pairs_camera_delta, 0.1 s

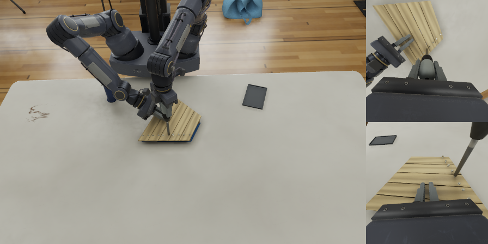R -75 -20 1265, 81 50 29, -25 76 -60, 10. L -66 -44 1095, 3 63 78, 58 62 -53, 33. Base. Camera 1011, -4 -63 -77

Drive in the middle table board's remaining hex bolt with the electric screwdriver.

R: position x=+0 y=+0 z=+0 | L: position x=+1 y=+4 z=+5 rotation rx=-0.2 ry=+0.0 rz=+0.0 grip=-10 | base forward=+0 left=+0 turn_left=+0.0
